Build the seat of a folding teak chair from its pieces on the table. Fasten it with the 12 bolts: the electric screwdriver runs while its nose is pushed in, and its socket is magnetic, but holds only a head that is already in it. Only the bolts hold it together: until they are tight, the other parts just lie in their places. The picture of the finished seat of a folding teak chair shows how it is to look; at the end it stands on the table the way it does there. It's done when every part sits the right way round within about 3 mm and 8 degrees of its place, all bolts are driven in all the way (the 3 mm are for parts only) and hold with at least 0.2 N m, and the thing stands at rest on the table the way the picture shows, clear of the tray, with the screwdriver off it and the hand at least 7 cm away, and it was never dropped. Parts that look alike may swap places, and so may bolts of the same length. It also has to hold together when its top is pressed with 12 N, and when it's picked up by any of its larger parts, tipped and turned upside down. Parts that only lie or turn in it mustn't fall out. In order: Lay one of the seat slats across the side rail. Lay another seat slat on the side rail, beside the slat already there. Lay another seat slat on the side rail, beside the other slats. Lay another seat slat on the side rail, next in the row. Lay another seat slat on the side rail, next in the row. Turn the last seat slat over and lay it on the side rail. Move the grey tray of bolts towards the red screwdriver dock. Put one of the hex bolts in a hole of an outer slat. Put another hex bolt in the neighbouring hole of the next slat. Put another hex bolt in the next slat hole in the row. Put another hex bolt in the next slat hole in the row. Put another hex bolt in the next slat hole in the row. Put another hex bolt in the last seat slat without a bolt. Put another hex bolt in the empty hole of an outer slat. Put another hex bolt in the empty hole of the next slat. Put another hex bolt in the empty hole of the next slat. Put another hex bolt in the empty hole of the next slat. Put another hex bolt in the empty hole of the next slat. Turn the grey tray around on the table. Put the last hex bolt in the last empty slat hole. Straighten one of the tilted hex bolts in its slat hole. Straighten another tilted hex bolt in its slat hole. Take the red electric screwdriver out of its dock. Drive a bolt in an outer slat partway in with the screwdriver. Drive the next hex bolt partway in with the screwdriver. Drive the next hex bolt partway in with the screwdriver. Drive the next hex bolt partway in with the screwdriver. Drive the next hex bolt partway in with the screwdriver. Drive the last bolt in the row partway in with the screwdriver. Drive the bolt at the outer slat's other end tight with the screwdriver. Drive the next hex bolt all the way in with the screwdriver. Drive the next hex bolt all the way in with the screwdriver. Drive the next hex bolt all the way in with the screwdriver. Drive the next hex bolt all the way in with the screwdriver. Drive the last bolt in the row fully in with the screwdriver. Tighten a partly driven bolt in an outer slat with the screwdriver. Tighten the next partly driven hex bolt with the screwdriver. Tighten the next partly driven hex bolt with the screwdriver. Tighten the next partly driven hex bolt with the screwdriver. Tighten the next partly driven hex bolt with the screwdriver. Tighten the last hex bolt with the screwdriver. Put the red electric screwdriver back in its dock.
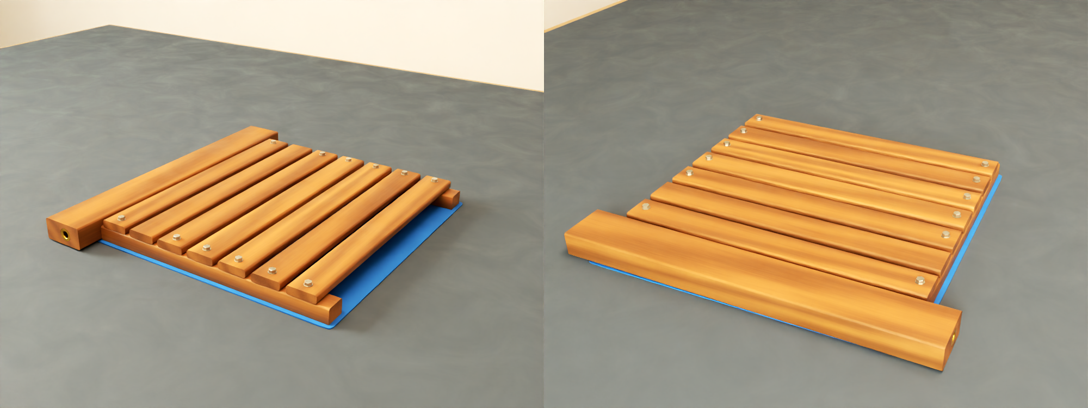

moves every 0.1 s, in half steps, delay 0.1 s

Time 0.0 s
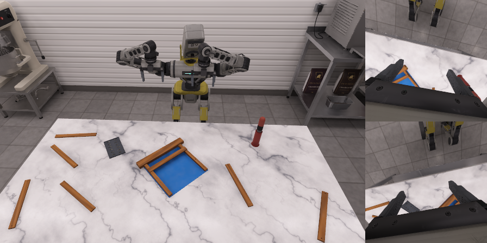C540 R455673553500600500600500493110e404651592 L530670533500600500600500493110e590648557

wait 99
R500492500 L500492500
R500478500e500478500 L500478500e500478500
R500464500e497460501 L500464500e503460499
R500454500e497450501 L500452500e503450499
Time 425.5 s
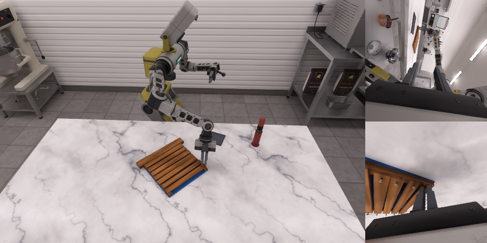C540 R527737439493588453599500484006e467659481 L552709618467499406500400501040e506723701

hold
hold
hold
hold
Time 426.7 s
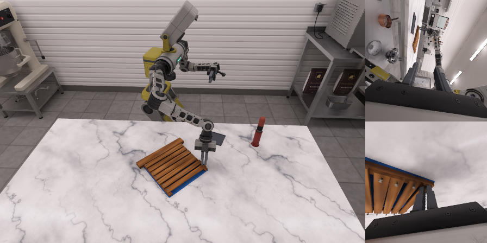C540 R527737439493588453599500484006e467659481 L552709618467499406500400501040e506723701

hold
hold
hold
hold
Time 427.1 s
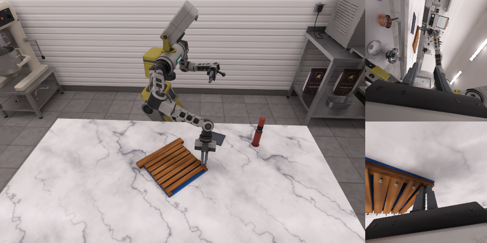C540 R527737439493588453599500484006e467659481 L552709618467499406500400501040e506723701

hold
hold
hold
hold
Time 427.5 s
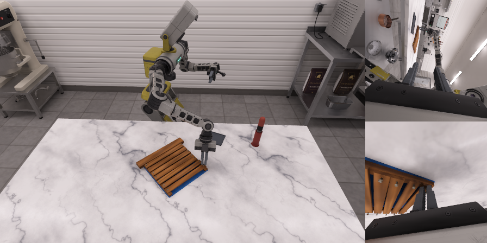C540 R527737439493588453599500484006e467659481 L552709618467499406500400501040e506723701

hold
hold
hold
hold
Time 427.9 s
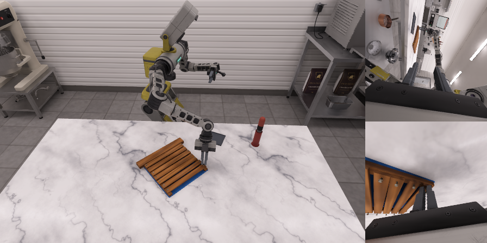C540 R527737439493588453599500484006e467659481 L552709618467499406500400501040e506723701

hold
hold
hold
hold
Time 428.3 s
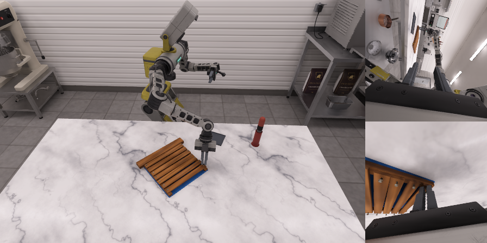C540 R527737439493588453599500484006e467659481 L552709618467499406500400501040e506723701

hold
hold
hold
hold
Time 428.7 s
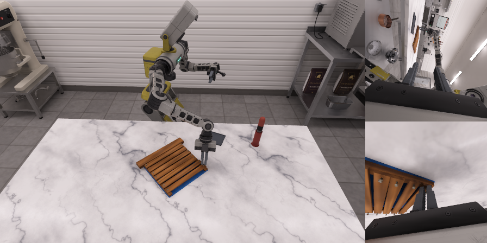C540 R527737439493588453599500484006e467659481 L552709618467499406500400501040e506723701

hold
hold
hold
hold
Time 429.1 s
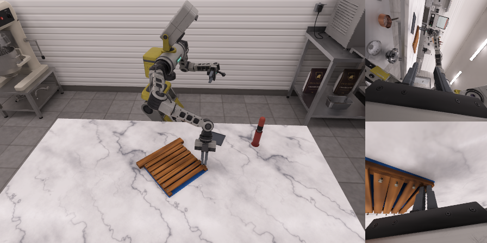C540 R527737439493588453599500484006e467659481 L552709618467499406500400501040e506723701

hold
hold
hold
hold
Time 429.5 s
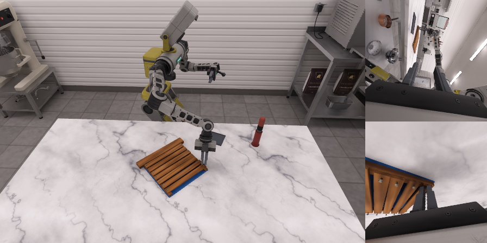C540 R527737439493588453599500484006e467659481 L552709618467499406500400501040e506723701

hold
hold
hold
hold
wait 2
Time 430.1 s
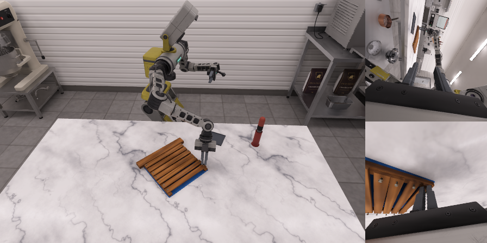C540 R527737439493588453599500484006e467659481 L552709618467499406500400501040e506723701

R499500502
R498500504
R498500504
R499500502500500500514
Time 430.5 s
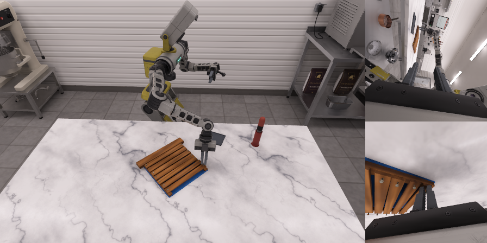C540 R527737440493588453599500484006e467659481 L552709618467499406500400501040e506723701

R500500500500500500507
hold
hold
R500498500500500500503
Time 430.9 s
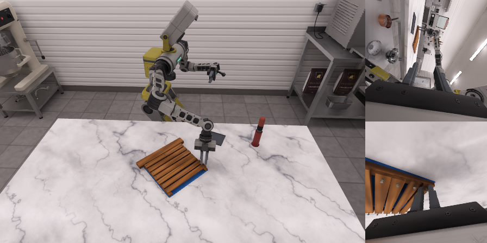C540 R527737440493588453599500484013e467659481 L552709618467499406500400501040e506723701

R500484500
R497468503502494501500
R491470511513478501500
R482480516523462501504
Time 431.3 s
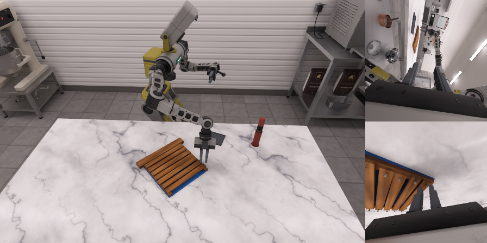C540 R527732440494589454599500488016e465658481 L552709618467499406500400501040e506723701

R477492523529452503500
R476500527533448505500
R474502526534446508500
R472502525532446511500
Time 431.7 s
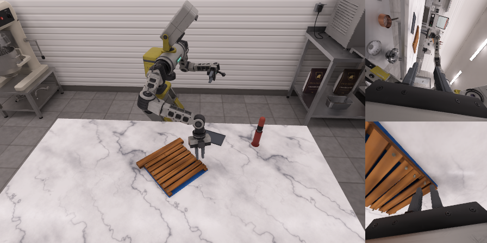C540 R522731446505597476597501525020e454659482 L552709618467499406500400501040e506723701

R472502525530448512500
R476504522525454513500
R482512516516468509500
R492520510508484506500
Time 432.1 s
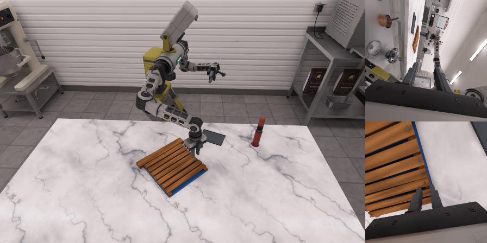C540 R516731451502600497581500558020e451660482 L552709618467499406500400501040e506723701

R497516503
hold
R500500500500500500500
hold
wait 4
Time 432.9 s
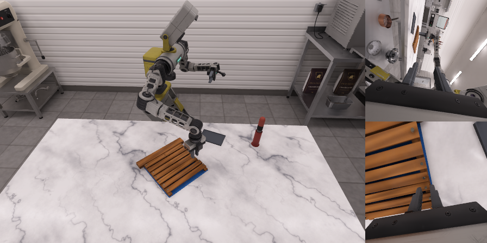C540 R516734452500600500579500562020e453660482 L552709618467499406500400501040e506723701

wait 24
R500502500500500500496
R498510499
R498518499500500500497
R500518500
R502512501
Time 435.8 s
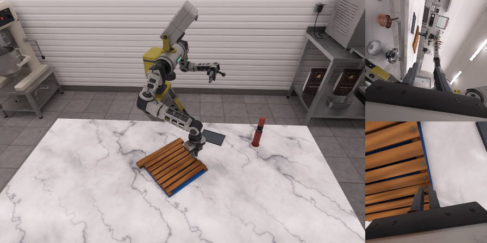C540 R515736451500600500579500562013e453660482 L552709618467499406500400501040e506723701

R500506500
hold
hold
R500500500500500500497
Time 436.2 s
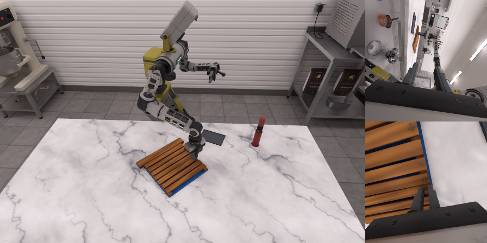C540 R515738451500600500579500562013e454660482 L552709618467499406500400501040e506723701

R500500500500500500497
R500500500500500500497
hold
hold
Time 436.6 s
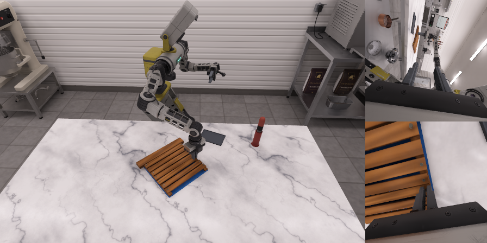C540 R515738451500600500579500562006e453660482 L552709618467499406500400501040e506723701

hold
R500500500500500500497
hold
hold
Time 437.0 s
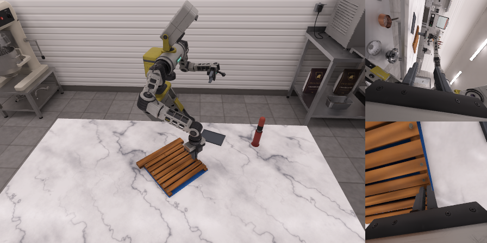C540 R515738451500600500579500562006e453660482 L552709618467499406500400501040e506723701

R500500500500500500505
hold
hold
hold
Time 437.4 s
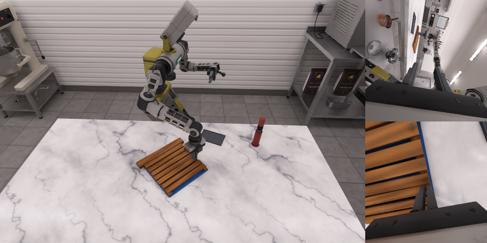C540 R515738451500600500579500562006e453660482 L552709618467499406500400501040e506723701

hold
hold
hold
hold
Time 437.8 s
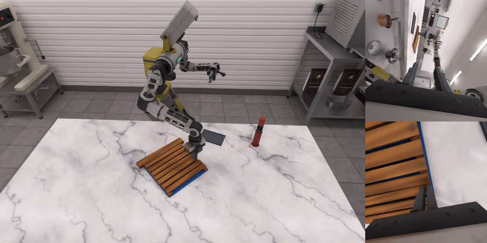C540 R515738451500600500579500562006e453660482 L552709618467499406500400501040e506723701

hold
hold
R502498501
R504498500
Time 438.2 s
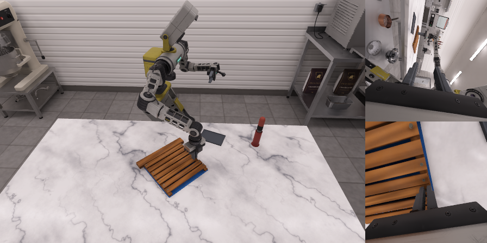C540 R515738451500600500579500562006e453660482 L552709618467499406500400501040e506723701

R504498500
R504500500
R506500500
hold
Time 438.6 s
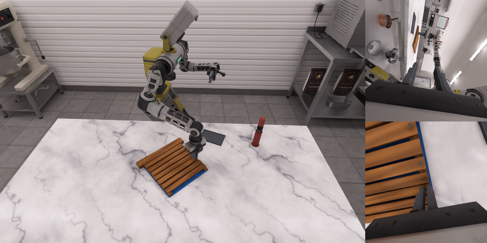C540 R516737451500600500579500562006e454660481 L552709618467499406500400501040e506723701

hold
hold
hold
hold
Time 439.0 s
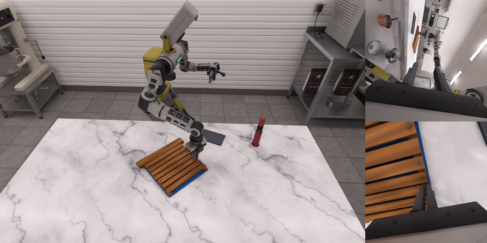C540 R517737451500600500579500562006e455660481 L552709618467499406500400501040e506723701

hold
hold
hold
hold
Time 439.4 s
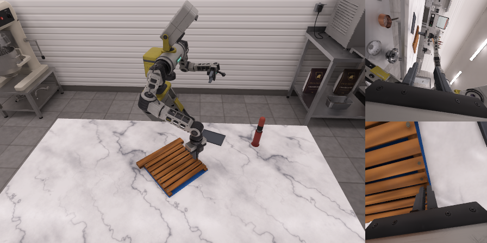C540 R517737451500600500579500562006e455660481 L552709618467499406500400501040e506723701

hold
hold
hold
hold
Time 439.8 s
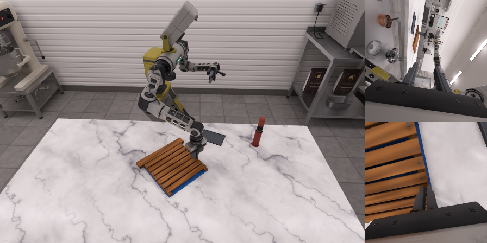C540 R517737451500600500579500562006e455660481 L552709618467499406500400501040e506723701

hold
hold
hold
hold
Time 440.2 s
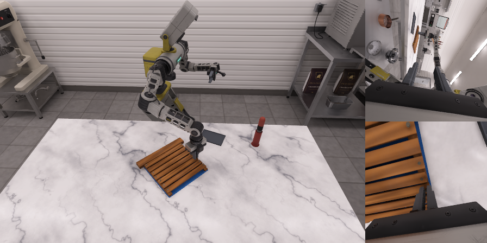C540 R517737451500600500579500562006e455660481 L552709618467499406500400501040e506723701

hold
hold
hold
hold
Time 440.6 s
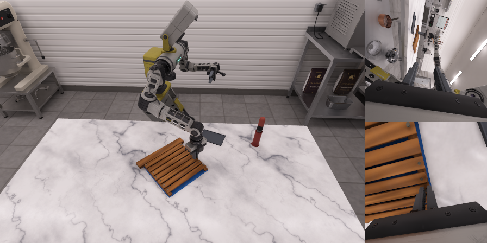C540 R517737451500600500579500562006e455660481 L552709618467499406500400501040e506723701

hold
hold
hold
hold
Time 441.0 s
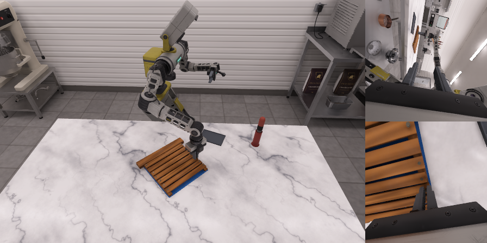C540 R517737451500600500579500562006e455660481 L552709618467499406500400501040e506723701

hold
hold
hold
hold
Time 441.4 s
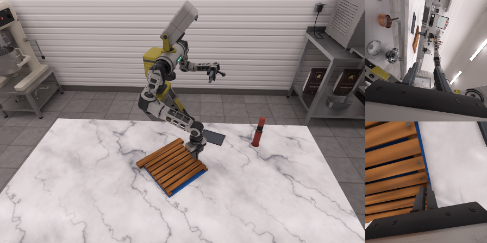C540 R517737451500600500579500562006e455660481 L552709618467499406500400501040e506723701

hold
hold
hold
hold
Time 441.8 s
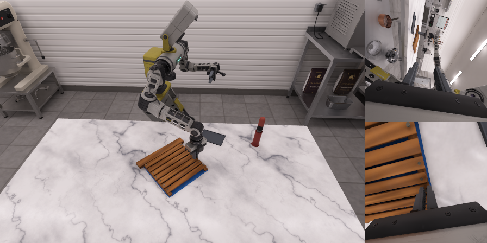C540 R517737451500600500579500562006e455660481 L552709618467499406500400501040e506723701

R501500498
R500502496
hold
R499502497500500500514
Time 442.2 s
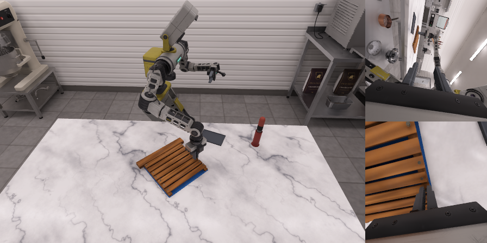C540 R517738451500600500579500562006e455660481 L552709618467499406500400501040e506723701

R498500499500500500507
R500500500500500500496
hold
R500500500
